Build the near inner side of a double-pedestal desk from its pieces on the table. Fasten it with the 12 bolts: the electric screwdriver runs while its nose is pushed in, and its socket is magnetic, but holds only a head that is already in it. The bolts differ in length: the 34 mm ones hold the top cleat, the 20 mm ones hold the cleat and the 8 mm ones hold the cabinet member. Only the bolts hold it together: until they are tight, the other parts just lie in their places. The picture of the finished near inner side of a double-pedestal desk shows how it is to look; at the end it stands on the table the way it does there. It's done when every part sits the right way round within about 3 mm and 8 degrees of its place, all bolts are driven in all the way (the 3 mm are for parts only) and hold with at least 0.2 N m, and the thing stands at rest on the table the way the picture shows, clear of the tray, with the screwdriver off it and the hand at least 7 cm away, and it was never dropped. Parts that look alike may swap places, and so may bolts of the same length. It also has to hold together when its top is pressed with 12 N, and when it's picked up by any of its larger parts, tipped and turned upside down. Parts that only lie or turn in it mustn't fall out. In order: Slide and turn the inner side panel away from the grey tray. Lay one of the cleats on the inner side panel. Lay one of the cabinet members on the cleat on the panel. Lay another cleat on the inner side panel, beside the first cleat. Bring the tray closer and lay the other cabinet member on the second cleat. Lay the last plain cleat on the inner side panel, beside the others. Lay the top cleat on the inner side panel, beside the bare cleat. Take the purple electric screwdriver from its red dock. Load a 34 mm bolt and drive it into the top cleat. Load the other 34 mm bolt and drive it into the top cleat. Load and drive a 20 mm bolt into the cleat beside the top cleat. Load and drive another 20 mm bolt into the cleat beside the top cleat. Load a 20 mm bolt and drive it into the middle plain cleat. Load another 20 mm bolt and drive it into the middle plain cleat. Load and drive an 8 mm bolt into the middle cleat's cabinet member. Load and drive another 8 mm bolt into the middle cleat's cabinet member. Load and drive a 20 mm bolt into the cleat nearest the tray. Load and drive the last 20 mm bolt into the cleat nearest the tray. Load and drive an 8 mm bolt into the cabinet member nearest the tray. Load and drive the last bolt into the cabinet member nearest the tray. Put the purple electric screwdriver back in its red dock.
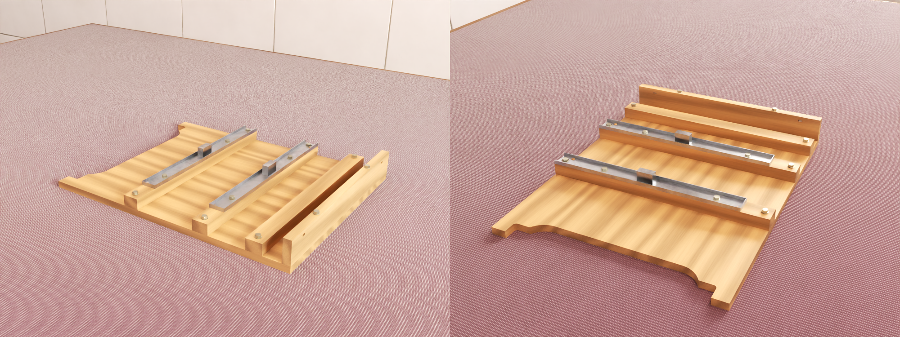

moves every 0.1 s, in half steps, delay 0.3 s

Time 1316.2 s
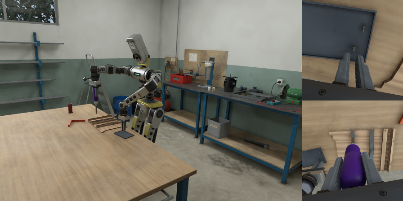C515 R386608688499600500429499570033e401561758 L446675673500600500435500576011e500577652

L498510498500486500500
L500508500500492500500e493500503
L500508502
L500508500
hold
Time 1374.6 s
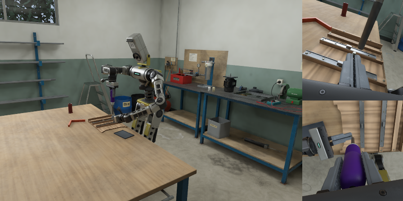C515 R419611698499600500429499570033e393561766 L418656697431519570571498570001e521614667

hold
hold
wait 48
R498500498
R497502495
R495506495
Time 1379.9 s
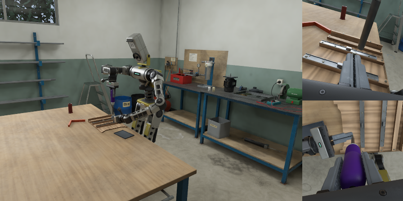C515 R419611698499600500429499570033e393561765 L418656697431517570571500570001e521615667

R495506495
R497506497 L500498500
R498504498
R498502500
R500502500
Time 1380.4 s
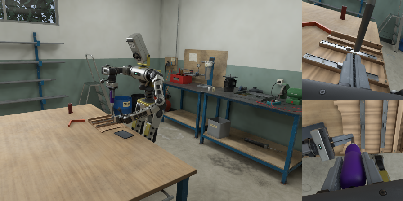C515 R418613697499600500429499570033e394562765 L418656697431517570571500570001e521615667

R500504502
R500504500
R500506500 L500498500
R500506500
R500508500
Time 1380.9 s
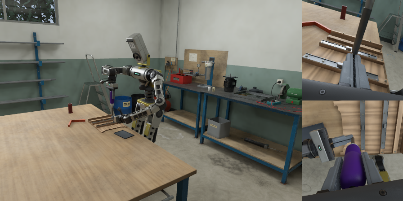C515 R418614697499600500429499570033e394563765 L418656697431518570571500570001e521615667

R500508500
R500510500
R500510500
R500510500
hold
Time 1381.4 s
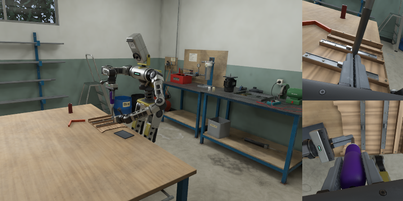C515 R418615697499600500429499570033e394563765 L418656697431518570571500570001e521615667

hold
R500504500
R500500500
R500494500
R502492500
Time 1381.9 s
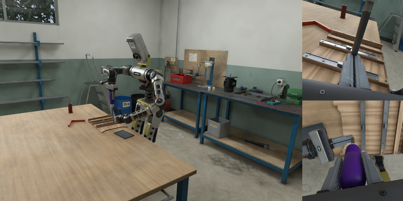C515 R418615697499600500429499570033e394564765 L418656697431518570571500570002e521615667

hold
hold
hold
hold
hold
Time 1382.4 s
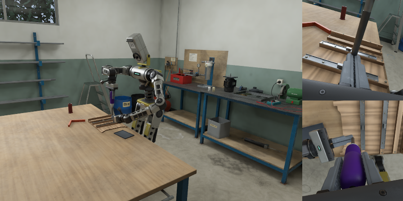C515 R418614697498600500429499570033e394563765 L418656697431517570571500570001e521615667

hold
hold
hold
hold
hold
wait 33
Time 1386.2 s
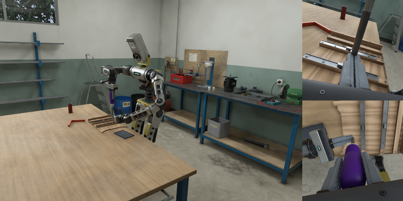C515 R418614697498600500429499570033e394563765 L418656697431517570571500570001e521615667

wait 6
L500500500500500500515
L500500500500500500506
L500500500500500500503
hold
L500500500500500500503
L502500498
L505498495
L510496490
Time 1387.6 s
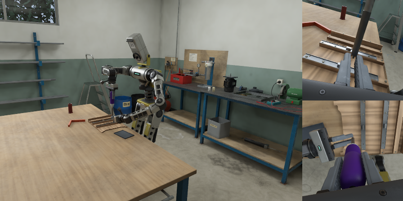C515 R418614697499600500429499570033e394563765 L418656697431517570571500570012e521615667

L515496489500502500500
R501502504 L515498489
R502506511 L508500492498502498500
R504514519 L498502498493502494500
R508520528 L488506506488504491503
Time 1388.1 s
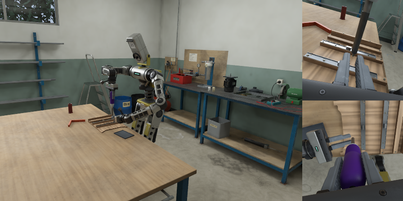C515 R418614697499600500429499570033e394563765 L420655695431517571572500570012e523614666

R509528541 L476512515483508486500e467480482
R510532547 L464518523478510481493
R510534547 L455522525472510477500
R509534543 L455526527471510475500
R509532535 L460524524472510477500
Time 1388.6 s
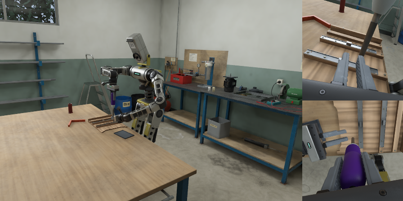C515 R420620704498600499429499570033e389566771 L417657697437530571575500566015e516610663

R506528526 L467522519476510480500
R503520513 L477522511483506486500
R501514506 L486522507488504491504
R502508500 L493522505493502494504
R502504500 L497518503
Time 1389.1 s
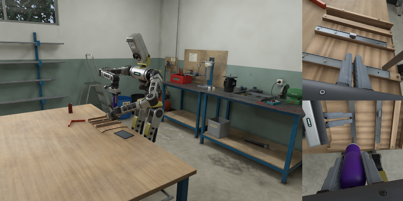C515 R422629714499600500429499570033e385571776 L407663703452558566581500559005e499604661

L500514502500500500500
L500512500
L500508500
L500504500500500500503
L500500500500500500503
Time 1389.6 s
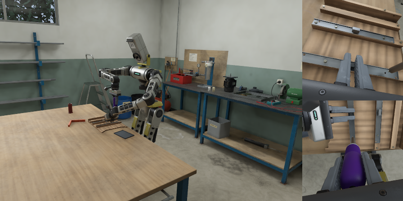C515 R422631714499600500429499570033e385572776 L405668704455562564582499558009e496606662

L500500500500500500496
hold
hold
hold
hold
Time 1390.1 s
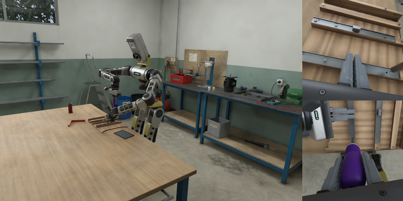C515 R422631714499600500429499570033e385572776 L405669704455562564582499558002e496606662

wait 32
R500500500
R500504500
R498508500
R498508498
R498508500
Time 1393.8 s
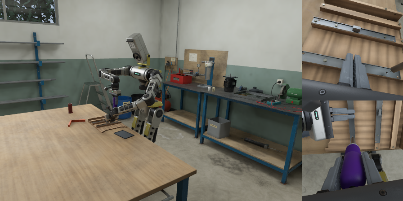C515 R422631714499600500429499570033e385572776 L405669704455562564582499558002e496606662

R500506500
hold
R500500500
R500502502
R500502502
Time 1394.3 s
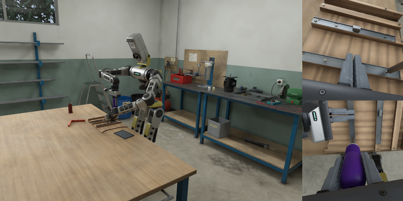C515 R422634714499600500429499570033e385573776 L405669704455562564582499558002e496606662

R500504500
R500506500
R500508500
R500510500
R500498500
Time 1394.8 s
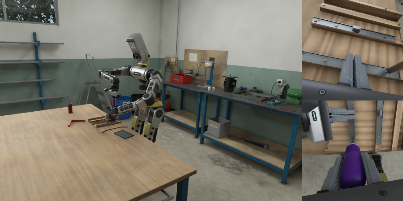C515 R422634714499600500429499570033e385573776 L405669704455562564581499558002e496606662

hold
hold
hold
hold
hold
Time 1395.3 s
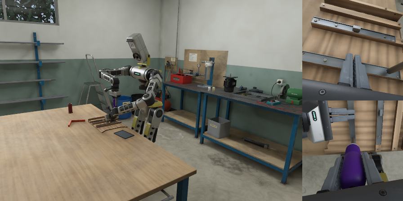C515 R422634714499600500429500570033e385573776 L405669704455562564582499558002e496606662

hold
hold
hold
hold
R500502500
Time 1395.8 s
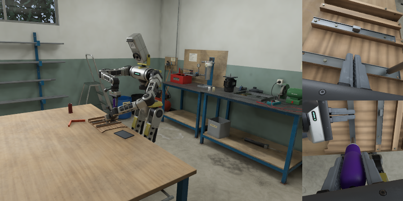C515 R422634714499600500429500570033e385573776 L405669704455562564582499558002e496606662

R500508500
R500512500
R500512500
R500516500
hold
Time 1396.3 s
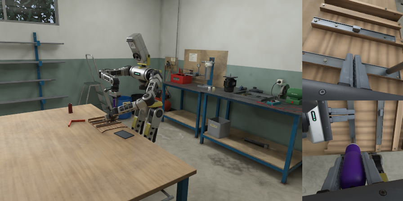C515 R422635713499600500429500570033e386574776 L405669704455562564581499558002e496606662

R500512500
hold
R498514502
R498516502
hold
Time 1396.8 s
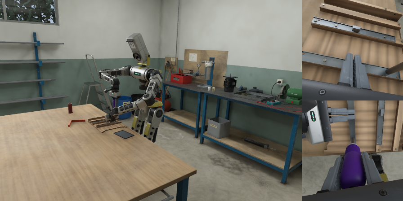C515 R422636713499600500429499570033e386574775 L405669704455562564581499558002e496606662

hold
hold
hold
Re500516502
hold
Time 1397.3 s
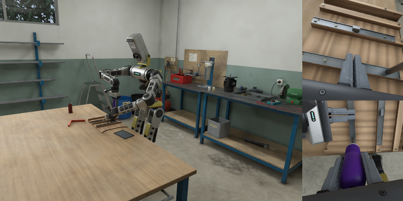C515 R422636713499600500429499570033e386574775 L406669704455562564582499558002e496606662

hold
hold
hold
R500516500
hold
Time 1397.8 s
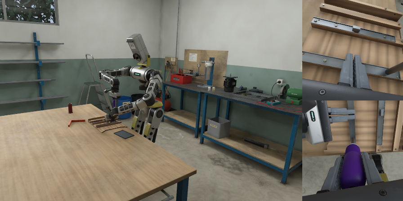C515 R422636713499600500429499570033e386576776 L405669704455562564582500558002e496606662

R500516502
R498516502
R498518502
hold
hold
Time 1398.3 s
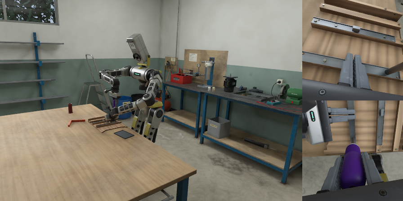C515 R422637713499600500429499570033e386576775 L406669704455562564581499558002e496606662

hold
hold
hold
hold
hold
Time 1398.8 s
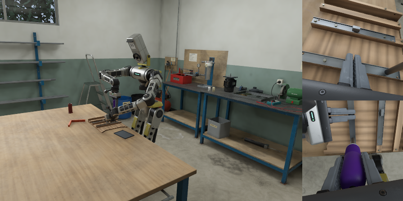C515 R422637713499600500429499570033e386576775 L406669704455562564582499558002e496606662

hold
hold
R498518500
hold
hold
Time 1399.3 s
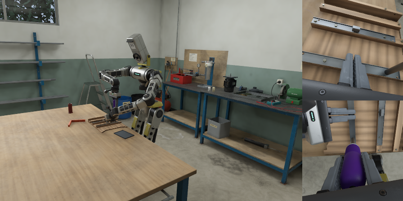C515 R422637713499600500429499570033e386576775 L406669704455562564582499558002e496606662

R500518502
hold
hold
R498516502
hold
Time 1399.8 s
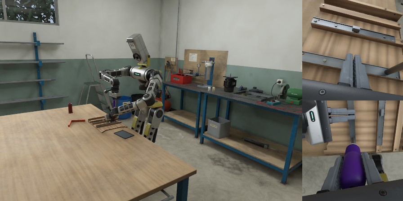C515 R422637713499600500429499570033e386576775 L406669704455562564582500558002e496606662

hold
R500518500
hold
hold
hold
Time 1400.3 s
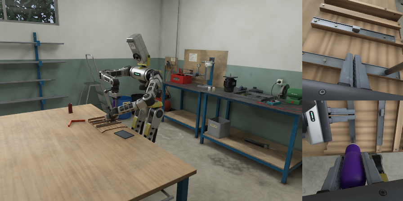C515 R422637713499600500429499570033e386576775 L406669704455562564582499558002e496606662

hold
R498516502
hold
hold
hold
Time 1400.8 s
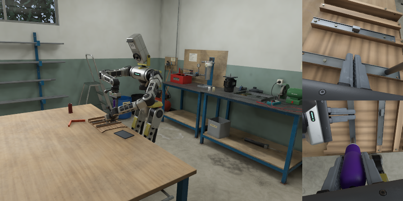C515 R422637713499600500429499570033e386576775 L406669704455562564581500558002e496606662

R500518500
hold
hold
R498518502
hold
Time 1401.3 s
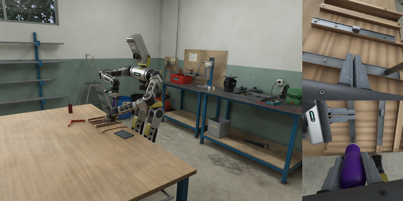C515 R422637713499600500429499570033e386576775 L406669704455562564582499558002e496606662

hold
Re501532504
hold
hold
hold
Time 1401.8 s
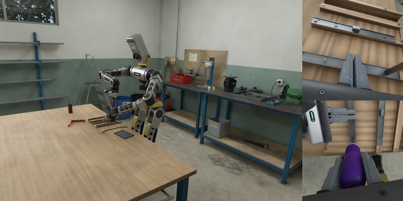C515 R422637713499600500429499570033e386578776 L406669704455562564581499558002e496606662

hold
hold
hold
hold
hold
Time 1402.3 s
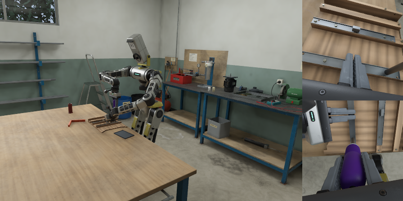C515 R422637713499600500429499570033e386579776 L406669704455562564582500558002e496606662

hold
hold
hold
hold
hold
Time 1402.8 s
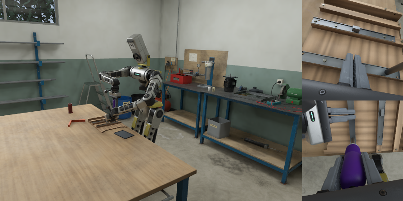C515 R422637713499600500429499570033e386579776 L406669704455562564581500558002e496607662

L498504500
R500516500 L500506498
R500512500 L500506498
R500508500 L500506498
R500502500 L500506500
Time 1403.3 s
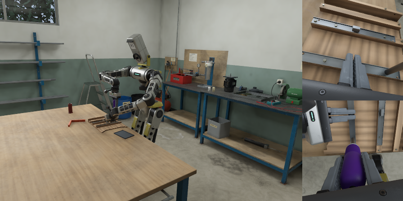C515 R422637713499600500429499570033e386579776 L405669704455562564582500558002e496607662

R498496502
R498494502 L500506500
R498492502
R500488500
R500478500
